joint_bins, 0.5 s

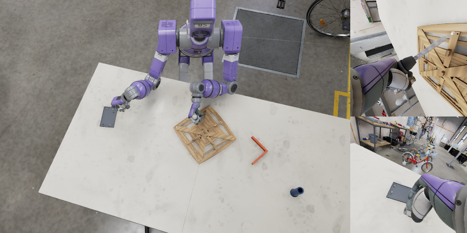R joints 55 19 24 110 -30 -115 61, 441 -504 113, 21 -5 -98, -25 -97 -1, 0, tips 18 36 106, 18 58 108, 7 44 74, -10 40 66. L joints 64 6 -50 117 -16 -92 -42, 548 9 145, 71 57 -42, -50 82 26, 0, tips 35 -64 102, 20 -38 67, 5 -37 66, -10 -35 60. Torso joints 356. Base. Camera 1170 -88 1689, -40 -4 -92, -1 100 -3

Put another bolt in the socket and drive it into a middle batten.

139 106 150 99 75 137 162 0 128 128 128 128 128 128 128 128 128 128 128 128 128 128 128 128 128 128 128 0 128 128 128 128 128 128 128 128 128 128 128 128 128 128 128 128
